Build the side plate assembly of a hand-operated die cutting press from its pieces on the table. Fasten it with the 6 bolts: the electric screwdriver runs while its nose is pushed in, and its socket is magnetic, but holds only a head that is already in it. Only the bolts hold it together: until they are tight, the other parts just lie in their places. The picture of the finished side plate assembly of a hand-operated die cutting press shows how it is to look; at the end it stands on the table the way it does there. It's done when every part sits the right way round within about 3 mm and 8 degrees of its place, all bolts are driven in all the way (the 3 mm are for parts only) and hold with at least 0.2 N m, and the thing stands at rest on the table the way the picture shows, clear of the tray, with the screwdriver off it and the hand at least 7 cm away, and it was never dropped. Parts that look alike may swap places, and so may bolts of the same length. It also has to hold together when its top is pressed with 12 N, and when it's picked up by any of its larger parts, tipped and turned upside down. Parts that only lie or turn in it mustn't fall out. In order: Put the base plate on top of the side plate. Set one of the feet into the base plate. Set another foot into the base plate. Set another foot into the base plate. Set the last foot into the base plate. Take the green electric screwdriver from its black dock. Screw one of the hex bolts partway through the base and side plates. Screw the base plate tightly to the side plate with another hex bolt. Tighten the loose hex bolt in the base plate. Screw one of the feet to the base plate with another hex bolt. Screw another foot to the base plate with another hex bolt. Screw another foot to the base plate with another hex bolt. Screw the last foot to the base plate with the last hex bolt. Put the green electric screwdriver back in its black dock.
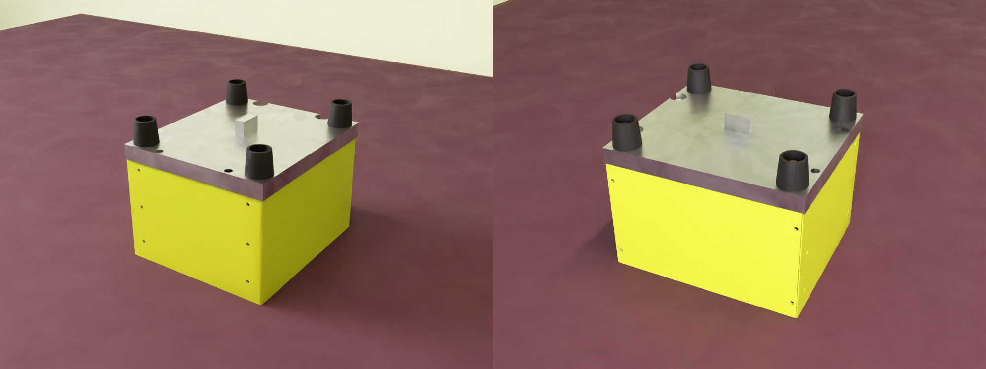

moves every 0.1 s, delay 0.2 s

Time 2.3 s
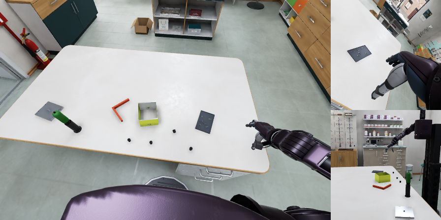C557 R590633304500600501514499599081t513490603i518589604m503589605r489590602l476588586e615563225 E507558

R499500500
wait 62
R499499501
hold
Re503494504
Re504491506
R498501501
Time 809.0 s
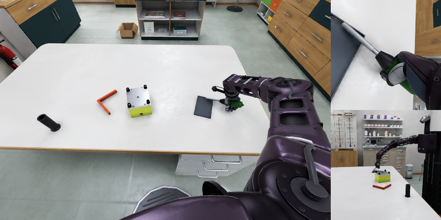C553 R586652365500590456563534570000t513535601i518538604m504532602r490538602l476541591e580567311 E482554

R493498507501495500500
R496498508500494499500
R499498507500494499500
R500498506500494500500
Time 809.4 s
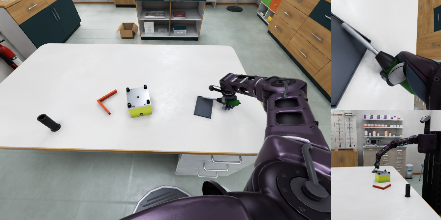C553 R584652368503590457558534574000t513535601i518538604m504532602r490538602l476541591e578567312 E482554

R501498504500495500500
R501498504501496500500
R500498503501497500500
R500498503500497500500
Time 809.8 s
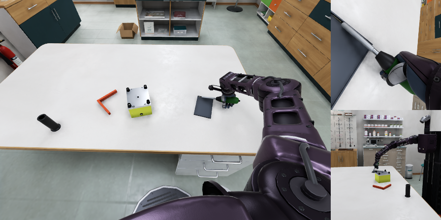C553 R584652370506590457552534578000t513535601i518538604m504532602r490538602l476541591e576568313 E482554

R500498502500497499500
R500498502
R500498502501499500500
R500498501500499500500
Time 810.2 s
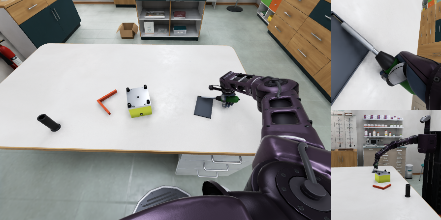C553 R585652371508590457549534580000t513535601i518538604m504532602r490538602l476541591e576569313 E482554

R500498500500499500500
hold
hold
hold
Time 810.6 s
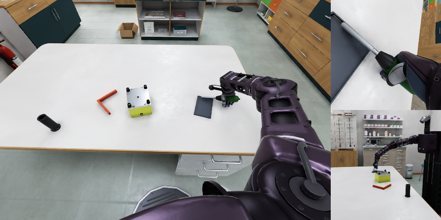C553 R585652372508590457548534581000t513535601i518538604m504532602r490538602l475541591e575569314 E482554

hold
hold
hold
hold
hold
hold
hold
hold
hold
hold
hold
hold
Rl500497499
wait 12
Rl499498500
R499498499
Rl499497499
R498498500
hold
R498499500
R498499500
R498498500
R499498499
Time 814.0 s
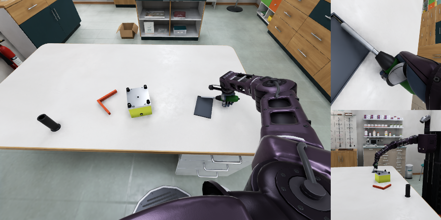C553 R585652372508590457548534581000t513535601i518538604m504532602r490538602l476541591e575569314 E482554

hold
hold
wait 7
R500498500501500499500
R500498500503499498500
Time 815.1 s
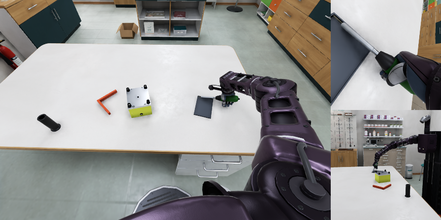C553 R584652372508590458548534581000t513535601i518538604m504532602r490538602l476541591e575569314 E482554

R500499501506498496500
R500499502509496495500
R501499503511495494500
R501499503513494493500
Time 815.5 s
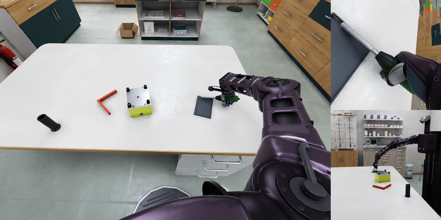C553 R585652373513593465546526585000t512535601i518537604m504532602r490538602l476541591e578568313 E482554

R501499503513494492500
R501498503514494493500
R501498504513494493500
R502498504513494493500
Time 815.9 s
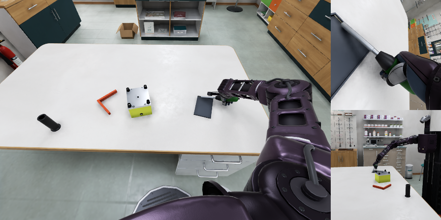C553 R586652375525595484539506592000t512535601i518537604m504532602r490538602l476541591e582567310 E482554

R501497504514494492500
R501497503514494492500
R501497503514494493500
R501498503514494493500
